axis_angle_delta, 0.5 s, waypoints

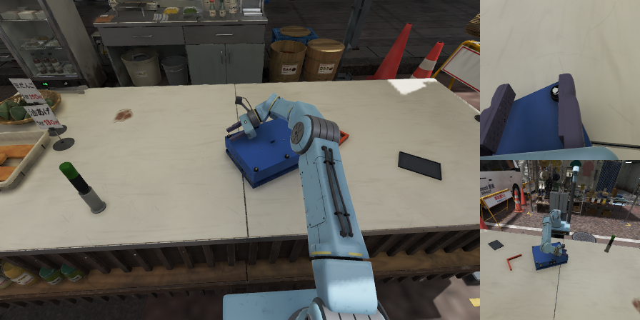R 729 178 114, -16 89 -42, 98 18 0, 46. Base. Camera 20 180 679, 69 -4 -72, -6 -100 0

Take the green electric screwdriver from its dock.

position: -7.8 13.8 8.4; rotation: -0.75 -0.05 -0.66 19.7; gripper: 5.2
